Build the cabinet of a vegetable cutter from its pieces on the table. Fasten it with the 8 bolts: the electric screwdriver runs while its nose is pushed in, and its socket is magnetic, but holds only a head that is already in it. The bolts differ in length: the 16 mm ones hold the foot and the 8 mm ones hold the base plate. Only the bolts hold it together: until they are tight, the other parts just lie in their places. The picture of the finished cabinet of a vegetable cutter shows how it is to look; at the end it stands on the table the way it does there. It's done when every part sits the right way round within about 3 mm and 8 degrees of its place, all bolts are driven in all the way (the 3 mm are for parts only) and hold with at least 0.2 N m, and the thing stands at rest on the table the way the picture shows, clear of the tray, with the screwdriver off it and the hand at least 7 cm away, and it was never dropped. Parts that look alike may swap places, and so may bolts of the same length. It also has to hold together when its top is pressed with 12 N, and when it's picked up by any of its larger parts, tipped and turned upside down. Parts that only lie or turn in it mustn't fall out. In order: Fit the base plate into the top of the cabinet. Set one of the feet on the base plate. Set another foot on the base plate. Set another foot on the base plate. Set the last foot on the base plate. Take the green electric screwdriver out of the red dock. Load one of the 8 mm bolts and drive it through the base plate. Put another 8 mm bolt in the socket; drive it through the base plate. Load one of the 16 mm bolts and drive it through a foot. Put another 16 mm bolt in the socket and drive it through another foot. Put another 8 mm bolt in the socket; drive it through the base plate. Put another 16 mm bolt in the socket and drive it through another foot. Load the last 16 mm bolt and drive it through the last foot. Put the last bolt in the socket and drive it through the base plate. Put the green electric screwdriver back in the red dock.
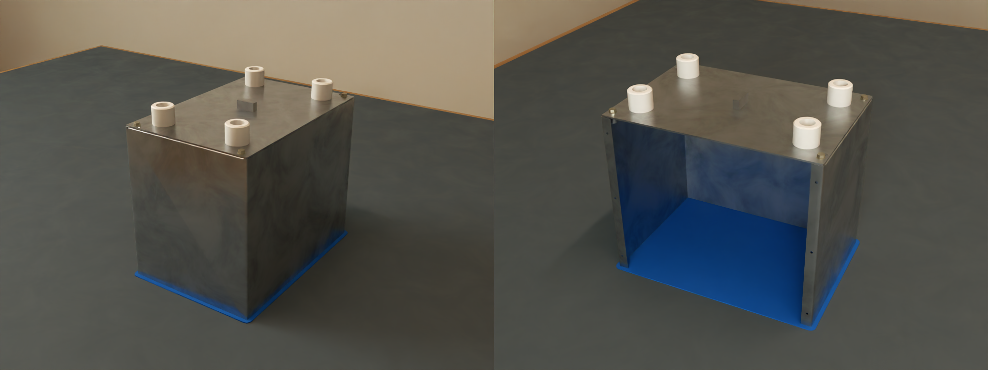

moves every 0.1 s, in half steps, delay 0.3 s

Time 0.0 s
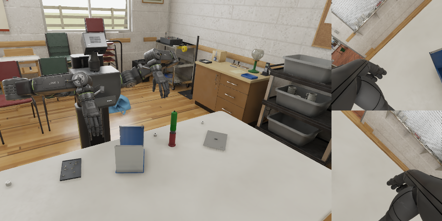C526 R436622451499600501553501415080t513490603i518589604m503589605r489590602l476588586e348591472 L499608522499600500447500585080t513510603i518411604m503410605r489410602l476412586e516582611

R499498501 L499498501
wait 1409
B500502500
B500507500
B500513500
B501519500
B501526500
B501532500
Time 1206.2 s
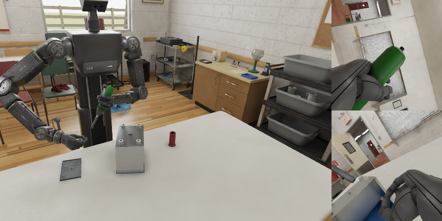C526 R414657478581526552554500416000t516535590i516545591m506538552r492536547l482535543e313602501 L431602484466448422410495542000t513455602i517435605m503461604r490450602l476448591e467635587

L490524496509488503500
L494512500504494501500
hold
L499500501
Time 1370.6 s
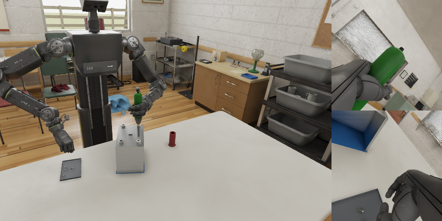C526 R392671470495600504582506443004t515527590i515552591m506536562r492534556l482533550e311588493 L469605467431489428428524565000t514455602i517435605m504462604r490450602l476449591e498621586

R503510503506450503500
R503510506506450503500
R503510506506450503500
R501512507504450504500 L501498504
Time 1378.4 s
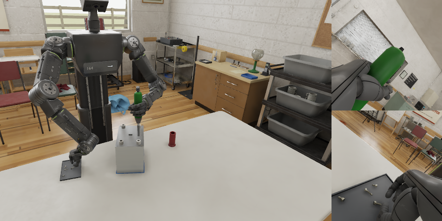C526 R394694472483597483429500570004t515527590i515552591m506536562r492534556l482533550e376595473 L469604467431489428428524565000t514455602i517435605m503461605r490450602l476448591e497622586

R500510503
Ll501501500
Rt500500501 Lm501512493
R499502501i500500501
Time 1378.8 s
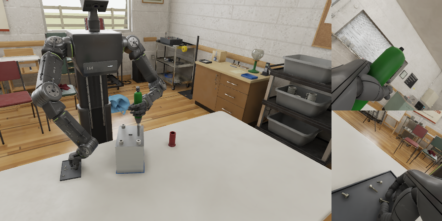C526 R393698471483597483429500570004t515527590i515552591m506536562r492534556l482533550e377597475 L469604467431489428428524565000t514455602i517435605m504462604r490450602l476448591e497622586

hold
Lm501511495
hold
Rt499499502
hold
Lm501512493
hold
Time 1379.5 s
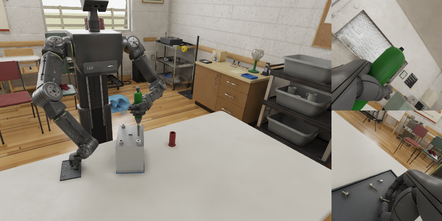C526 R394699471484597483429500570003t515528590i515551591m506536562r492534556l482533550e378598475 L469604467431489428428524565000t514455602i517435605m503461605r490450602l477448591e497622586

Rt498498502
Lm501511495
hold
Ri499500501
Lm501512493
Ll500501500
Rt498497502
Lm501511495
hold
Ri500501501
hold
Rt498497502 Lm501512493
hold
hold
Rt498496502i499502501 Lm501511495
hold
hold
Lm501512493
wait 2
Lm501511495
Lt499474485
hold
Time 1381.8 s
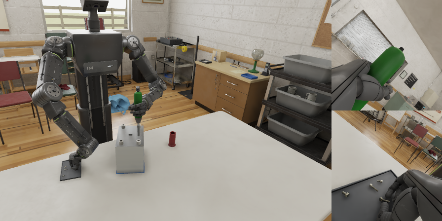C526 R393699471484597483429500570003t515528590i515551592m506536562r492534556l482533550e378598475 L469604467431489428428524565000t513455602i517435605m503461605r490450602l476449591e497622586

Rt497495503
Lm501512494
hold
Ri499502501
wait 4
Rt498494502
hold
Ri499502500
Rt499494502i499501500
Rt501501499i501496498m500500499r500500499l500500499
Rt501506498i501492497m500500497r500500497l500500498
Rl501500498
Rm500500497l501500498
Rt500503500i500497500m500500497r500500498l501500498 Ll501501500
R499498501t500502500r500500498 L497496503m501512493
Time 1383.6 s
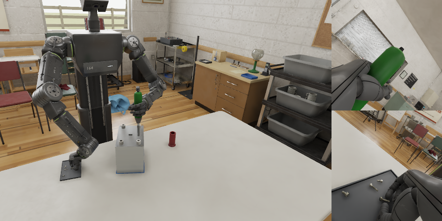C526 R394699471484597483428500570002t515528589i515548590m506536561r492534555l482533549e378598475 L469604467431489428428524565000t514455602i517435605m504461605r490450602l476449591e497622586

R499498501t500503500i500497500m500500497r500500498l500500498
Rt500504499i500496499r500500498l500500498 Lt500475486
Ri501496499m500500497r500500498 Lm501512494
Rt500505499i501495498r500500498l500500498
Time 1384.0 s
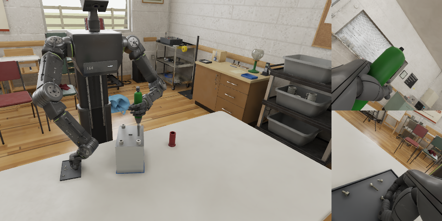C526 R394699471484597483429500570000t515532588i516544590m506536557r492534552l483533547e378598475 L469604467431489428428524565000t513455602i517435605m504461605r490450602l477449591e497622586

Rt501504499i501496498r500501498
Rt500504499m500501499l500501498
hold
R496502501m500501499r500501499
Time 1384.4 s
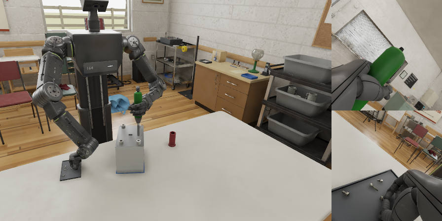C526 R394699471484597483429500570000t515533589i516544590m506536554r492533550l482533545e378598475 L469604467431489428428524565000t514455602i517435605m504462604r490450602l477449591e497622586

Rl500501499
hold
Rr499501499l500501500
hold
hold
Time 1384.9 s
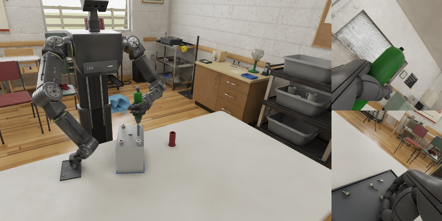C526 R394699471484597483429500570000t515533589i516544591m506538553r492535548l482534543e378598475 L469604467431489428428524565000t514455602i517435605m504461604r490450602l477449591e497622586

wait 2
R497500503
R497496503
R497490503
R497482503
R499472501
R499470501t501503498
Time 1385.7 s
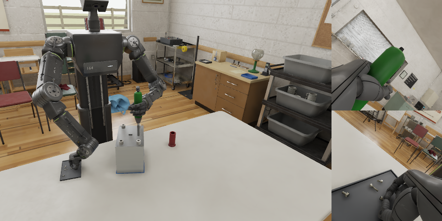C526 R393699471484597483429500570000t515533589i516544591m506538553r491536547l482535543e378598475 L469604467431489428428524565000t514455602i517435605m504461604r490450602l477449591e497622586

R499474501
R499482501
Rt501504498i501495497
R499496501
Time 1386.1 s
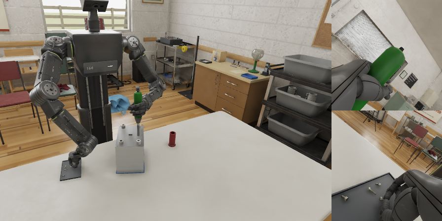C526 R393695471484597483429500570000t515533590i516544591m506538553r491536547l482535543e376595473 L469604467431489428428524565000t514455602i517435605m504461604r490450602l477449591e497622586

hold
hold
hold
hold
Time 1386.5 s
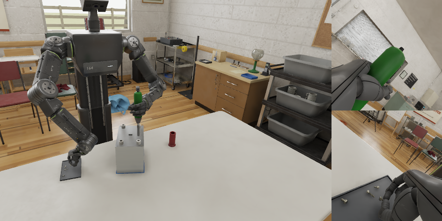C526 R393693471484597483428500570000t515533589i517544591m506538553r491536547l482535543e375593472 L469604467431489428428524565000t514455602i517435605m504461604r490450602l477449591e497622586

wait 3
R500494503499498499500
R499490504496496499500
R497486503493490496500
R497482503487482493500
R500480500480472489500
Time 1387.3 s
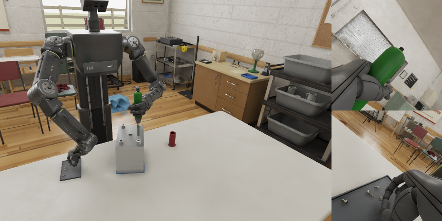C526 R393693471484597483428500570000t515533589i518544591m506538553r491536547l482535543e375593472 L469604467431489428428524565000t514455602i517435605m504461604r490450602l477449591e497622586

R503480503476466487500
R506480500473462485500e500466486
R506480500473462485500
R507478499473462485500
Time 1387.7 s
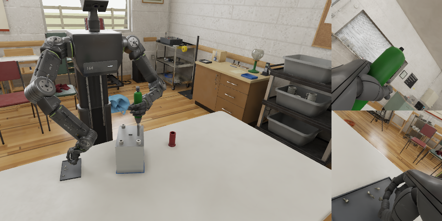C526 R393691471489596475423507563000t515533589i518544591m506538553r491536547l482535543e373590470 L469604467431489428428524565000t514455602i517435605m504461604r490450602l477449591e497622586

R508478497473462485500
R513476496472460483500
R515478493472460483500
R517476491472460483500
